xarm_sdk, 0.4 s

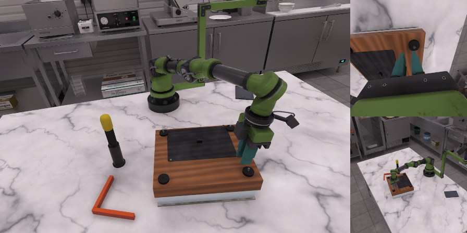R 580 135 147, 0 -13 -99, 100 -7 1, 18. Camera 941 -127 592, -80 16 -58, 23 97 -5
arm.set_servo_cartesian([580.2, 135.3, 146.5, 179.6, 7.4, 86.1])
arm.set_gripper_position(164)

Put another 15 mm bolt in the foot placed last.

arm.set_servo_cartesian([583.3, 135.7, 143.2, 179.6, -2.1, 59.6])
